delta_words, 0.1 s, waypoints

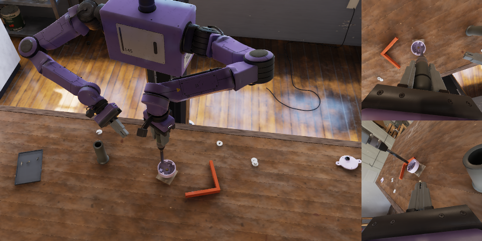R -224 1060 770, 66 44 -61, -73 57 -39, 2. L -70 924 655, 0 100 0, -74 0 67, 31. Base. Camera 1923, 0 79 62, 100 0 0

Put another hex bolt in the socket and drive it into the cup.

R right 39 down 8 near 21 tipnear 15 ccw 9 tipleft 10 close 1 L up 1 tipaway 0 close 30 B500500500
